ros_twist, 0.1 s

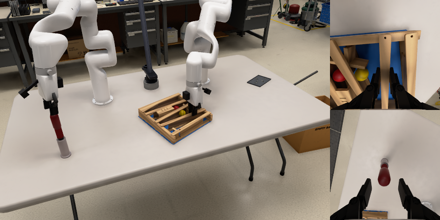R 501 -567 262, 5 -13 -99, -93 -37 0, 58. L 475 88 72, 0 0 -100, 98 21 0, 19. Camera 1566 -414 833, -81 26 -53, 33 94 -4

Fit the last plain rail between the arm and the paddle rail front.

right_twist: {linear: {x: 0.000, y: -0.001, z: 0.000}, angular: {x: 0.00, y: 0.00, z: 0.00}}
right_gripper: {position: 0.058}
left_twist: {linear: {x: -0.008, y: -0.007, z: 0.005}, angular: {x: 0.00, y: 0.00, z: 0.00}}
left_gripper: {position: 0.009}
